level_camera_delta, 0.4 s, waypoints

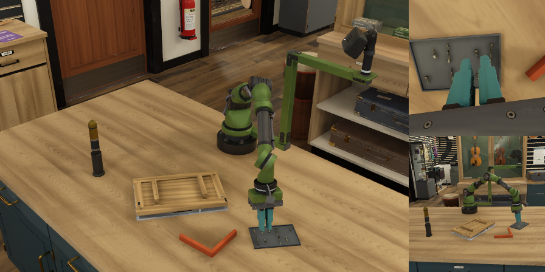R 191 988 1159, 4 99 -16, -97 0 -22, 12. Camera 1051, 0 50 87, 100 0 0

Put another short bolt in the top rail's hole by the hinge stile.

R504544482501503501500
